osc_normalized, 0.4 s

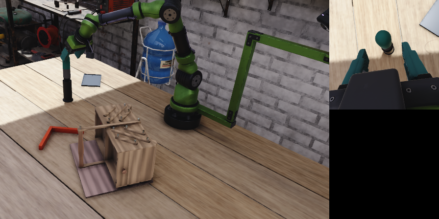R 282 -432 230, 1 -61 -79, -100 -2 0, 62. Camera 1016 626 708, -71 -51 -49, -63 77 12

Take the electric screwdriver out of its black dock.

[-0.001, -0.163, -0.204, 0.000, 0.000, 0.000, -0.06]
